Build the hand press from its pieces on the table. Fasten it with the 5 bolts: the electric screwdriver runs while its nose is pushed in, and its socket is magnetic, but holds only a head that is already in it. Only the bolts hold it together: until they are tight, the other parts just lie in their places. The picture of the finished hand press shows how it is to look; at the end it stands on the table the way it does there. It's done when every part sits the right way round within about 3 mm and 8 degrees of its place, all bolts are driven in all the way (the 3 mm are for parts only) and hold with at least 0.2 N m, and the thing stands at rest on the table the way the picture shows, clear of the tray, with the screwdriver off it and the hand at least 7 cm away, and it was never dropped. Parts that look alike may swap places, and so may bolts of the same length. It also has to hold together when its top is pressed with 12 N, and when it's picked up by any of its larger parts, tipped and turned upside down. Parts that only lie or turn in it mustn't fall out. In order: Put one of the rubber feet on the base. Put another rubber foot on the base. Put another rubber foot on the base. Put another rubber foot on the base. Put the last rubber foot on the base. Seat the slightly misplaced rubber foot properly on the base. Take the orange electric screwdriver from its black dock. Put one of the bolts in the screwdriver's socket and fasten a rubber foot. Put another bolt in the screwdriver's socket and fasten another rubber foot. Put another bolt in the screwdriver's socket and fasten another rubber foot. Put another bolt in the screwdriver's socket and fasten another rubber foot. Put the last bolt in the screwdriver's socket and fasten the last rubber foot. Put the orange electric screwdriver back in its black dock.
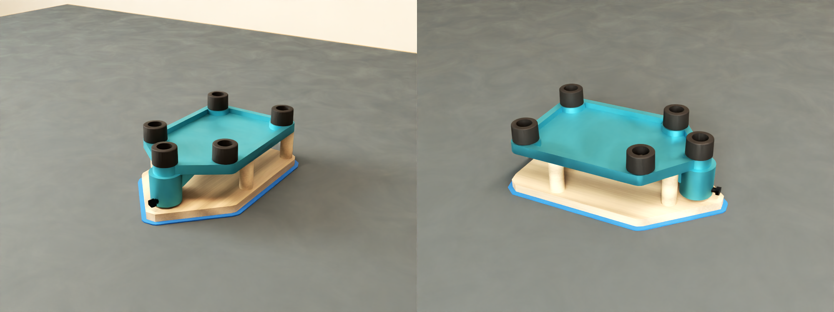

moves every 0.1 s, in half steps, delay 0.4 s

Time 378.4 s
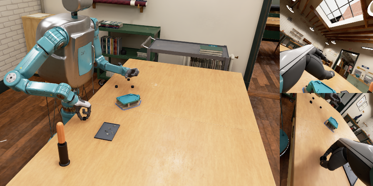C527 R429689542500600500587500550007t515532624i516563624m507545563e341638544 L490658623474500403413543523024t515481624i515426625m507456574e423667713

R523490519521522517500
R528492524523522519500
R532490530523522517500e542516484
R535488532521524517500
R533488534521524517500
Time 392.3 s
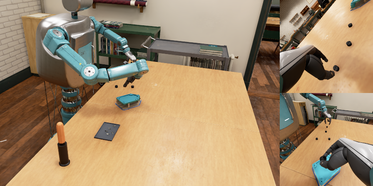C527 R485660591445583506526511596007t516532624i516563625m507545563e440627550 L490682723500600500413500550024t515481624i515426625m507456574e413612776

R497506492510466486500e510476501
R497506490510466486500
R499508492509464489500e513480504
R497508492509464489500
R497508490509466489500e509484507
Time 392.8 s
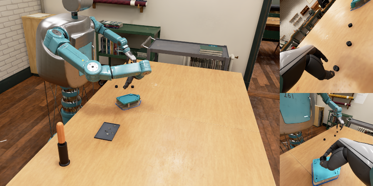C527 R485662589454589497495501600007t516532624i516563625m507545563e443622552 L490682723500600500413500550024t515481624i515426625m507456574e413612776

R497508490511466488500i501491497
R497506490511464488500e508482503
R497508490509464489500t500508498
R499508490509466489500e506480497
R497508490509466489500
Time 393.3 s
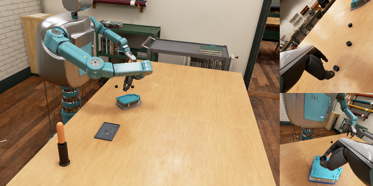C527 R484664586465594492464495593007t516532624i516563625m507545563e445618553 L490682723500600500413500550024t515481624i515426625m507456574e413612776

R496506488508466487500e503482495
R497508490511464488500i501492498
R499508490511464488500e503484495
R497508490509466489500
R497506490509466489500t501508498e499486490
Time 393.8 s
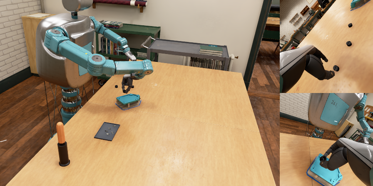C527 R484666584479597491436493577007t515531624i516562624m507545563e447614553 L490682723500600500413500550024t515481624i515426625m507456574e413612776

R497504492511466488500
R497504492511466488500e499484490
R499508492509466489500
R499514492507472491500t501509498i501491497
R497526492503484495500
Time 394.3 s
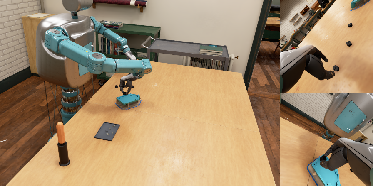C527 R484668581491600495415495552007t515531624i516562625m507545563e447611551 L490682723500600500413500550024t515481624i515426625m507456574e413612776

R499534492
R499532494
R500520498
R500510500
hold
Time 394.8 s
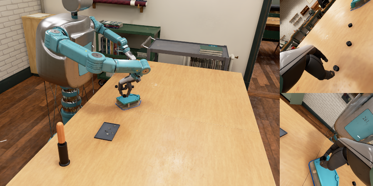C527 R484673579498600499406499534007t515531624i515562624m507545563e446611550 L490682723500600500413500550024t515481624i515426625m507456574e413612776

hold
hold
hold
hold
hold
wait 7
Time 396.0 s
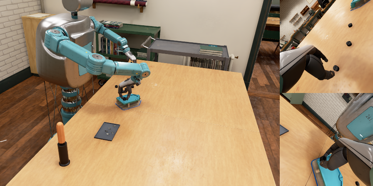C527 R484676579498600499406499534007t515531624i515562624m507545563e446613551 L490682723500600500413500550024t515481624i515426625m507456574e413612776

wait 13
Rt501510498
hold
hold
Rt501510497
hold
hold
hold
hold
hold
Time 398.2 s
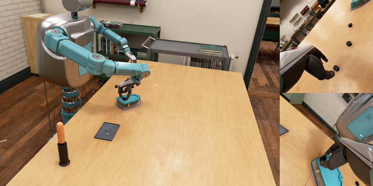C527 R484676579498600499406499534007t515532624i515562625m507545563e446613551 L490682723500600500413500550024t515481624i515426625m507456574e413612776

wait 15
R500500500500500498500
R498502500
R496504503498500498500
R496506503496502499500
R496508503
R496510503498500498500
R498510502498500498500
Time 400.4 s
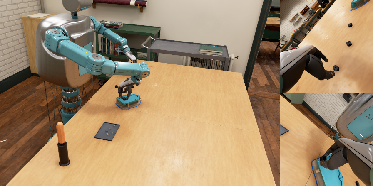C527 R484676579499600499406500534007t515532624i515562625m507545563e446613550 L490682723500600500413500550024t515481624i515426625m507456574e413612776

R500508500
R500506500
R500506500
hold
hold
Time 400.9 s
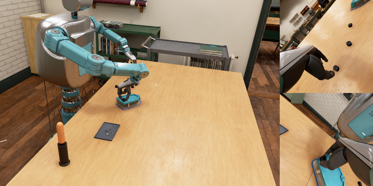C527 R483678580501600496406502535007t515532624i515562625m507545563e445614550 L490682723500600500413500550024t515481624i515426625m507456574e413612776

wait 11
R500502500
R500504500
R500504500
R500504500
R500504500
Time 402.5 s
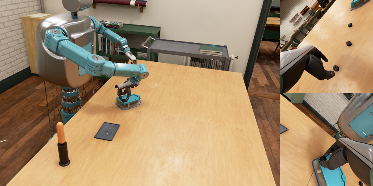C527 R483679580501600496406502535007t515532624i515562625m507545563e445614550 L490682723500600500413500550024t515481624i515426625m507456574e413612776

R500504500t500509497
R500504500
R500504500
R500504500
R500504500
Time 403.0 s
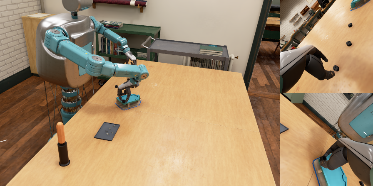C527 R483681580501600496406502535007t515532624i515562625m507545563e445615551 L490682723500600500413500550024t515481624i515426625m507456574e413612776

R500506500
hold
L500500500
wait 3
Re485548508
Rt501509498
hold
hold
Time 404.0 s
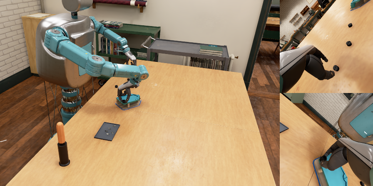C527 R483681580501600496406502535007t515531624i515562624m507545563e446615551 L489682723500600500413500550024t515481624i515426625m507456574e413612776

Rt501510498
hold
hold
hold
hold
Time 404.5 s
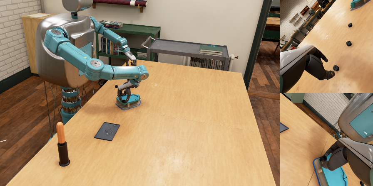C527 R483681580501600496406502535007t514531624i515562624m507545563e444621552 L489682723500600500413500550024t515481624i515426625m507456574e413612776

hold
hold
Ri501492498
Rt502510497
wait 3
Rt501509498
hold
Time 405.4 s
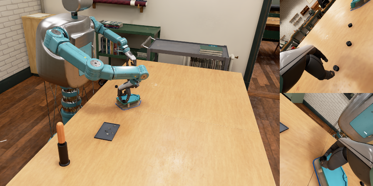C527 R483681580501600496406502535007t515532624i515563625m507545563e444621552 L490682723500600500413500550024t515481624i515426625m507456574e413612776

hold
hold
hold
hold
hold
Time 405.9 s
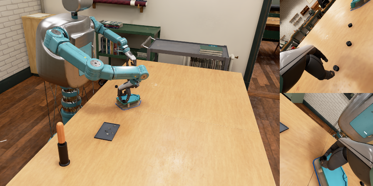C527 R483681580501600496406502535007t515532624i515563625m507545563e444621552 L489682723500600500413500550024t515481624i515426625m507456574e413612776

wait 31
Rt500509497
hold
hold
Rt501509498
hold
hold
hold
hold
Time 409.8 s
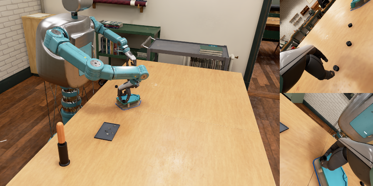C527 R483681580501600496406502535007t514532624i515563625m507545563e444621552 L489682723500600500413500550024t515481624i515426625m507456574e413612776

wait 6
Rt501506499i501494499
Rt500501500i500499500
Rt500499500i500501500
Rt500499500i500501500
Rt500498500i500502500
Rt500498500i500502500
Rt500494500i500505500m500500502
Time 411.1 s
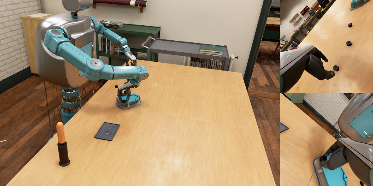C527 R483681580501600496406502535008t514531624i515563625m507545563e444621552 L489682723500600500413500550024t515481624i515426625m507456574e413612776

Rt501494500i500505500m500499507
Rm500498507
Ri500501500m500499507
R500498500m500500505 L500502500
R500492500m500500502 L500508498
